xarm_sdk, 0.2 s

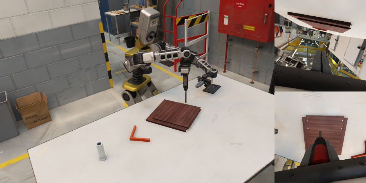R 506 -225 266, 0 0 -100, 30 -95 0, 32. L 494 6 121, -23 -96 -14, 97 -23 0, 2. Base. Camera 1095 -1466 982, -55 68 -49, 81 58 -11
right.set_servo_cartesian([506.0, -224.9, 266.1, 179.9, 0.0, 17.3])
right.set_gripper_position(248)
left.set_servo_cartesian([494.4, 5.5, 121.3, -178.5, 81.8, 77.9])
left.set_gripper_position(13)
base.move(0.0, 0.0, 0.0)

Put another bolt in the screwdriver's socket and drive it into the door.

right.set_servo_cartesian([501.6, -174.5, 284.1, 180.1, -0.2, 17.2])
right.set_gripper_position(0)
left.set_servo_cartesian([494.2, 6.0, 121.6, -178.8, 81.8, 77.7])
left.set_gripper_position(3)
